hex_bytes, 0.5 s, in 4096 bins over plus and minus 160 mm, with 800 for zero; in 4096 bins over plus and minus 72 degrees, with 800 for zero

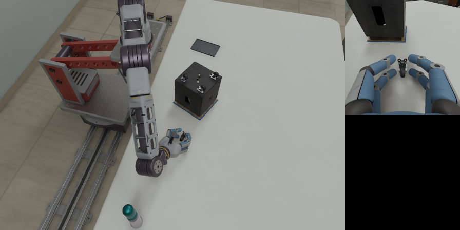R 43 971 515, 50 47 73, 82 0 -57, 26, tips 18 -21 147, 18 21 146, -18 22 147, -18 -22 147. Base. Camera 1001, 0 84 54, 100 0 0

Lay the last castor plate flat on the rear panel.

8007F0801800800800D358008358038007D98038007CC801800834802800800800
